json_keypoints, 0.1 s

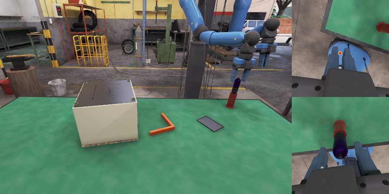R 491 136 187, 0 0 -100, 18 -98 0, 56. L 372 302 252, 15 5 -99, 28 -96 0, 12. Base. Camera 1379 -281 492, -88 -13 -46, -15 99 1
{"right": {"points": [491.3, 135.8, 306.5, 483.9, 173.1, 186.5, 498.0, 98.1, 186.6]}, "left": {"points": [354.7, 296.1, 370.7, 376.7, 286.8, 252.0, 367.8, 317.0, 252.2]}, "base": [0.0, 0.0, 0.000]}

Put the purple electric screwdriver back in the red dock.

{"right": {"points": [491.3, 136.5, 339.7, 483.9, 173.7, 219.7, 498.0, 98.8, 219.8]}, "left": {"points": [354.5, 296.1, 370.7, 376.6, 286.8, 252.1, 367.6, 317.0, 252.2]}, "base": [-0.1, 0.2, 0.000]}
